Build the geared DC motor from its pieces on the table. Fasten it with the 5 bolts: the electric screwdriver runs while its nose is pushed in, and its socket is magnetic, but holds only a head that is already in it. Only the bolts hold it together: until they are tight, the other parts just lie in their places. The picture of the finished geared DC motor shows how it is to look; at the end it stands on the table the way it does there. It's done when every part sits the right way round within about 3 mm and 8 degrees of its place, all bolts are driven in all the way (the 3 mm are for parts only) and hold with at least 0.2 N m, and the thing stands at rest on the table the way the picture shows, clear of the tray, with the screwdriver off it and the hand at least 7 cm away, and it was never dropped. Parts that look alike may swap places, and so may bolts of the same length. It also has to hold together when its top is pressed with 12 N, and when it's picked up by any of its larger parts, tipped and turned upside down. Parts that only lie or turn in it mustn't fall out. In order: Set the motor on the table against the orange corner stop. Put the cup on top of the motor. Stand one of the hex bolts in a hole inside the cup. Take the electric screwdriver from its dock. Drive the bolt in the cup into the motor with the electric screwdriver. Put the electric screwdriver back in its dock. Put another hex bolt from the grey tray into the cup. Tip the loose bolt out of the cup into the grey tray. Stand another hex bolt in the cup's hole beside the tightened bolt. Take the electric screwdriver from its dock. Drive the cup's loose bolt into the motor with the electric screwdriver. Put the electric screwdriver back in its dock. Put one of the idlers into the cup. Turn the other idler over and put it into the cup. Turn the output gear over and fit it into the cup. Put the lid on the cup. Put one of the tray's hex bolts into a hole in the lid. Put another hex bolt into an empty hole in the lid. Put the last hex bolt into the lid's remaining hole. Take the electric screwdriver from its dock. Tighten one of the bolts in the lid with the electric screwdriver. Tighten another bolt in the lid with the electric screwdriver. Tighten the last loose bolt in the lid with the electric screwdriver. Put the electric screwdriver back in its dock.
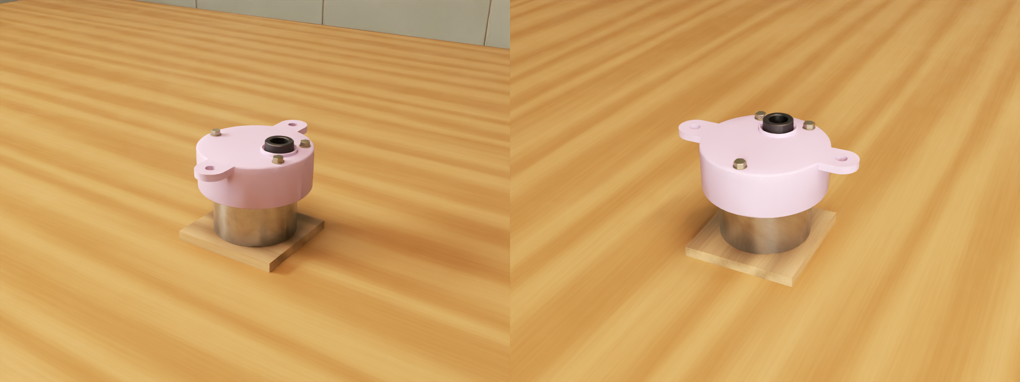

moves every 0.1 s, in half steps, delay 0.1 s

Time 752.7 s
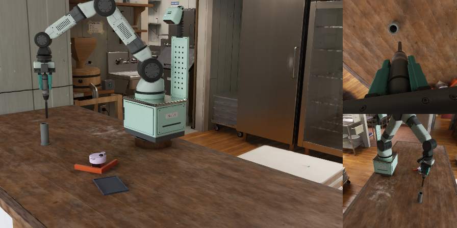C513 R353580701499600500595501532031e424481713

R573500431500478500500
R576502430498476500500
R576502430498476500500
R573504433500476498500
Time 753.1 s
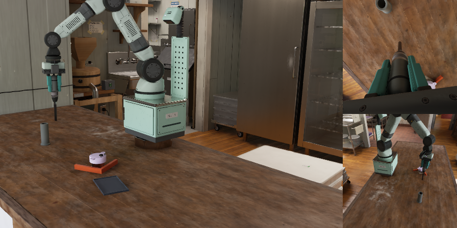C513 R368580686499600500588501547031e433476710

R573506433500478500500
R571508433500478500500
R569510432500478500500
R570512429500476498500e522498472
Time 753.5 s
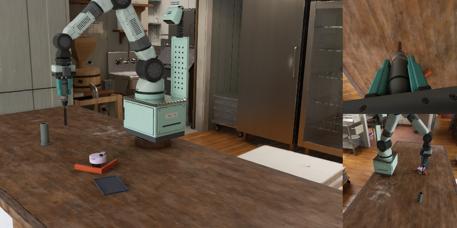C513 R384581672499600500579501561031e439474707

R570512429498476500500
R572512427498476500500
R570512429500478500500
R568514426500478498500
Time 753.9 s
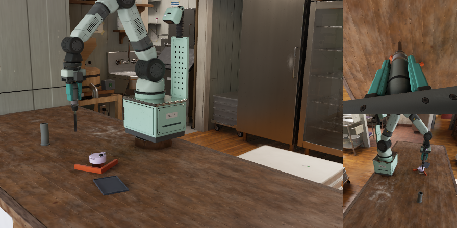C513 R396584659499600499569501572031e444473701

R566518426500478498500
R564524427500476500500
R554532437500478500500
R543538448498482500500
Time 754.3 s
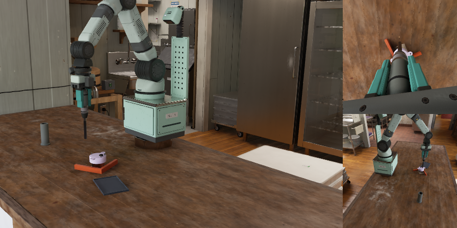C513 R412588642500600500555500584031e445476694

R528538461498486500500
R517534477500490500500
R506526493
R500514498500498500500
